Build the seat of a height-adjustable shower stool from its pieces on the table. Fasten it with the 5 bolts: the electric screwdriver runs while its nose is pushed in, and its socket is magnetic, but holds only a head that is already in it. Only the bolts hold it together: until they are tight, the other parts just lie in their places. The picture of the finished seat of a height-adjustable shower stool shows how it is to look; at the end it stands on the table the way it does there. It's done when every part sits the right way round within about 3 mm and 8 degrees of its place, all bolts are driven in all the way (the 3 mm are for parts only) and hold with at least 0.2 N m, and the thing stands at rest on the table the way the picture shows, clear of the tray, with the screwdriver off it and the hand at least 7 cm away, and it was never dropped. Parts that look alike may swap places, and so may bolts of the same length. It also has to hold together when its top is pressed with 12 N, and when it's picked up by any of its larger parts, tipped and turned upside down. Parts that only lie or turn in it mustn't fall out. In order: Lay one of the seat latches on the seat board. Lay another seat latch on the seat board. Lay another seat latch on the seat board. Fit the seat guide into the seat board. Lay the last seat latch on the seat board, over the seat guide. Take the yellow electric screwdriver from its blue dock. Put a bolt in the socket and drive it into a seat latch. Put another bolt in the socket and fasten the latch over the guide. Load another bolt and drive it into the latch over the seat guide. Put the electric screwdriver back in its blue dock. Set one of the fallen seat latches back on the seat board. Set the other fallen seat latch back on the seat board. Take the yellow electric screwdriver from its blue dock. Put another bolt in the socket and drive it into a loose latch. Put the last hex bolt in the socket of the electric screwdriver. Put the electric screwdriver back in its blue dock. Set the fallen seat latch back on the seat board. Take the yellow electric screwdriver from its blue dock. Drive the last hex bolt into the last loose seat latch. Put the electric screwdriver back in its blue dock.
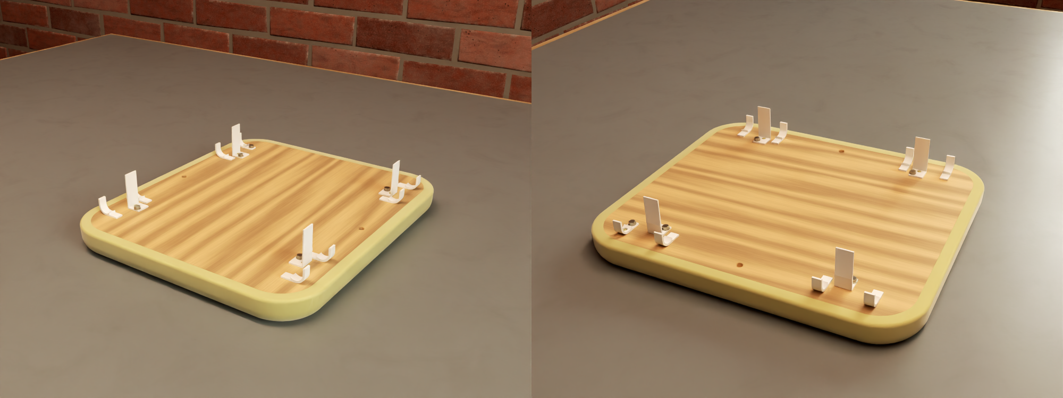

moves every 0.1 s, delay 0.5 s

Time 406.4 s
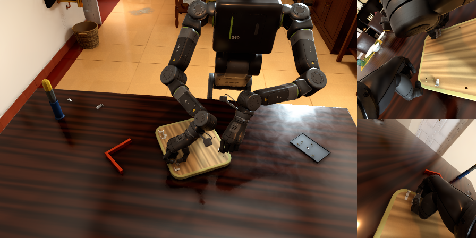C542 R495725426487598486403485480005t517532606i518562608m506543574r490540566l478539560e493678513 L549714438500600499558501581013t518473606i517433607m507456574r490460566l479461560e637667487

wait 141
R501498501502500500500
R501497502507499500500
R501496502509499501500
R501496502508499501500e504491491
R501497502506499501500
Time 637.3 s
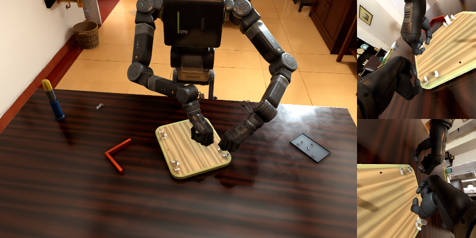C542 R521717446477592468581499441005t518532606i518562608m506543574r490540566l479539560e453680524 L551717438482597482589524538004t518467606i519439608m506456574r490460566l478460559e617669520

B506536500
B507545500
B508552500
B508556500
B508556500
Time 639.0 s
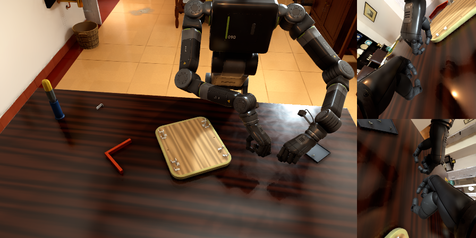C542 R577717431477592468581500441005t518533606i518562608m506543574r490540566l479539560e508680509 L606717423482597482589524538004t518467606i519439608m506456574r490460566l478460559e672669506

hold
hold
hold
hold
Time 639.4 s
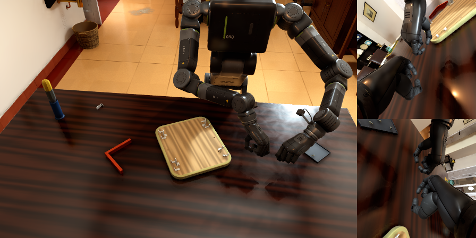C542 R576717431477592468581499441005t518532606i518562608m506543574r490540566l479539560e508680509 L605717423482597482589524538004t518467606i519439608m506456574r490460566l478460559e672668506

hold
hold
hold
hold
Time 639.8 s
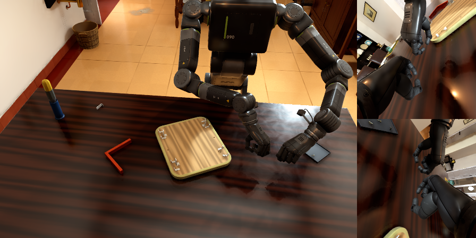C542 R576717431477592468581499441005t518532606i518562608m506543574r490540566l479539560e508680509 L606717423482597482589524538004t518467606i519439608m506456574r490460566l478460559e672669506

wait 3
R497499502500501500500
R489499507499505499500
R479500513498510499500
R469501519498515498500
R463501522497518498500
R461502524497519498500
R460503525497519498500
R461503524497519498500
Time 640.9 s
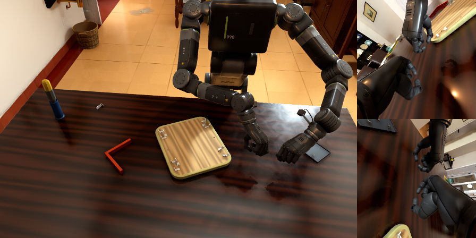C542 R573717433476592468578498437005t518533606i518562608m506543574r490540566l479539560e507681510 L606717423482597482589524538004t518467606i519439608m506456574r490460566l478460559e672669506

R461503522497519499500
R461502521498519499500
R461502521498519498500
R461501521497519498500
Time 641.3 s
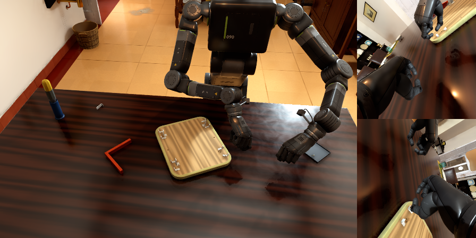C542 R558718442472591471559493420005t518533606i518562608m506543574r490540566l479539560e497688520 L606717423482597482589524538004t518467606i519439608m506456574r490460566l478460559e672669506

R462500522497519498500e484505525
R462500523497518499500
R461501523497519499500
R462502523498519498500
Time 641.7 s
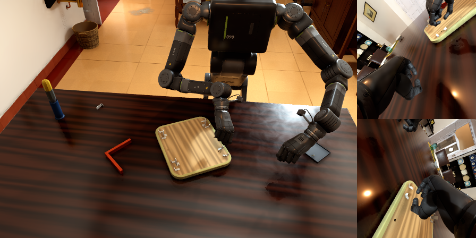C542 R542719451468591476535488407005t518533606i518562608m506543574r490540566l479539560e489694532 L606717423482597482589524538004t518467606i519439608m506456574r490460566l478460559e672669506

R462502523498519498500
R461502522497519498500
R461501521497519499500e487499522
R462501522498519499500
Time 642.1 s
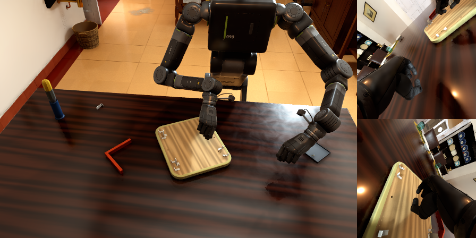C542 R526720460464591480508482402005t518533606i518562608m506543574r490540566l479539560e482697544 L606717423482597482589524538004t518467606i519439608m506456574r490460566l478460559e672668506

R464501521498518498500
R463502522497518498500
R462502523497519499500
R460503523497519499500
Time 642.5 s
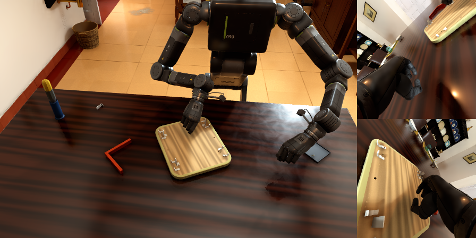C542 R509721470464592487480478404005t518533606i518562608m506543574r490540566l479539560e477698555 L606717423482597482589524538004t518467606i519439608m506456574r490460566l478460559e672669506

R460503522497519498500t500499500e490494520
R461503522498519498500
R462502521498519498500
R462502522497519498500
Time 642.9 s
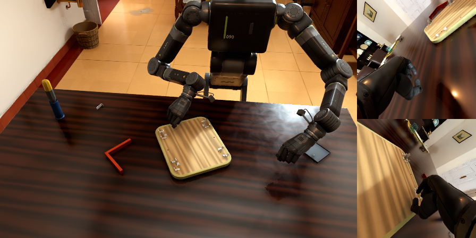C542 R494722479464593493455475414005t518533606i518562608m506543574r490540566l479539560e472697565 L606717423482597482589524538004t518467606i519439608m506456574r490460566l478460559e672669506

R462502522497518499500
R462502521497519499500e495494516
R462501520498519498500
R463501521498519498500
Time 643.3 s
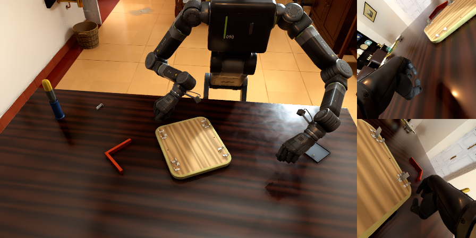C542 R477723488466594499432474431006t518532606i518562608m506543574r490540566l479539560e468695574 L606717423482597482589524538004t518467606i519439608m506456574r490460566l478460559e672669506

R463502522497519498500
R463502522497518499500
R461501523498519499500e498496510
R462501522498519498500
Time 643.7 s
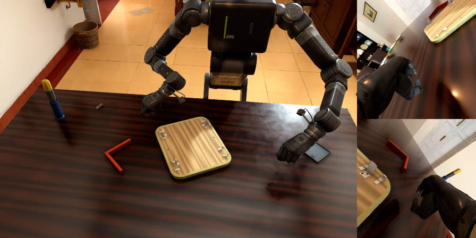C542 R461724497469595503415474453006t518532606i518562608m506543574r490540566l479539560e466693582 L606717423482597482589524538004t518467606i519439608m506456574r490460566l478460559e672669506

R461502522497518498500
R461503522497518498500
R461502523497519498500e499499503
R463502522498519499500
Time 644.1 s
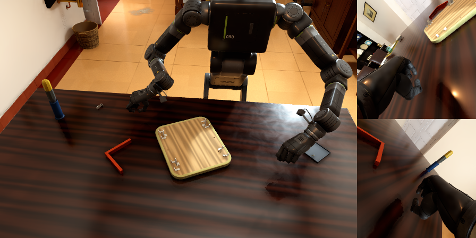C542 R444725506473596507405475479006t518532606i518562608m506543574r490540566l479539560e466692588 L606717423482597482589524538004t518467606i519439608m506456574r490460566l478460559e672669506

R463502522498519499500
R463502522497519498500
R462502523497518498500e496497496
R463502522498517499500
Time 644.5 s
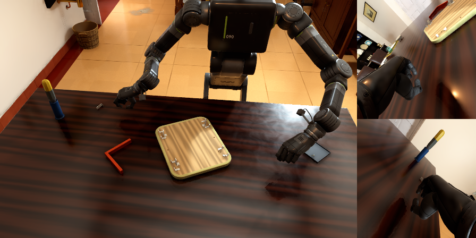C542 R427726516480597510402479507006t518532606i518562608m506543574r490540566l479539560e466691591 L605717423482597482589524538004t518467606i519439608m506456574r490460566l478460559e672669506

R465501521498517499500
R473500516498514499500
R482498510498509500500
R491498505499504500500
